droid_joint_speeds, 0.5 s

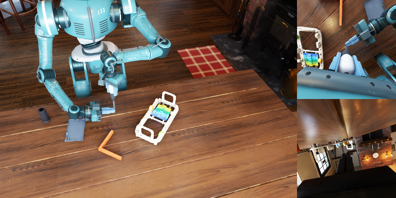R joints 18 16 -36 73 106 -61 85, 420 33 66, 0 98 -19, -100 0 0, 2. L joints 74 23 -78 102 76 -98 27, 421 44 211, 0 0 -100, -76 -65 0, 34. Torso joints 443. Base. Camera 1309 -23 1074, -66 20 -72, 26 96 2

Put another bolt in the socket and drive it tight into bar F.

[0.00, 0.00, 0.00, 0.00, 0.00, 0.00, 0.00, 1.00, 0.06, -0.01, -0.07, -0.04, 0.06, 0.05, -0.69, 1.00, 0.000, 0.000, 0.000, 0.000]
